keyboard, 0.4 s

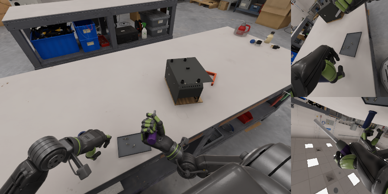R 13 386 292, -23 -84 50, -88 39 26, 0, tips 35 64 103, 20 39 66, 5 37 67, -9 32 64, -23 34 64. L -172 536 222, 3 100 3, -54 4 -84, 8, tips 18 -30 106, 18 -63 108, 6 -44 74, -10 -40 66, -21 -39 60. Base. Head -26 46. Camera 607, 0 72 69, 100 0 0

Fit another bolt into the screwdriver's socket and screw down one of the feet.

R> a16 f47 s54 i6 q10 l11 L> d28 f10 w8 q16 x1
